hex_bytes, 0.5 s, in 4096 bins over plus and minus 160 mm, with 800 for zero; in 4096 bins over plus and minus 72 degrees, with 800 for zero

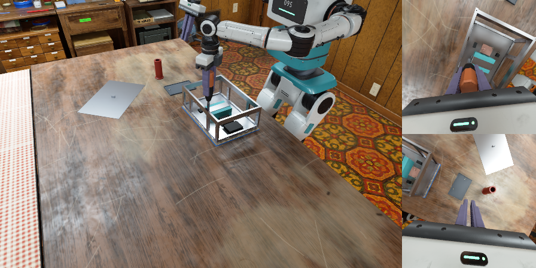R -79 523 1348, -27 95 -15, -72 -10 68, 10. L 33 595 974, 0 100 -1, 51 1 86, 34. Base. Camera 1522, 0 65 76, 100 0 0

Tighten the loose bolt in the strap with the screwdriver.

800800800800800800EC57F1823824800800800D05800800800
